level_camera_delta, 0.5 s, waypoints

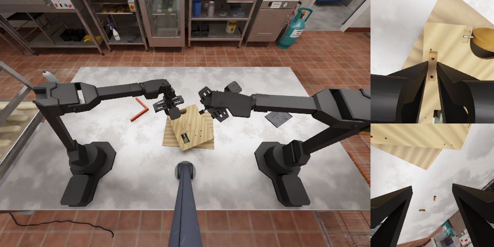R 121 468 358, 12 85 51, -59 -35 73, 46. L -82 569 388, 0 100 -2, 92 0 40, 8. Head 0 60. Camera 1412, 0 87 50, 100 0 0

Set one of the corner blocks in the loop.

R524495474486526525500 L498515499502502500492
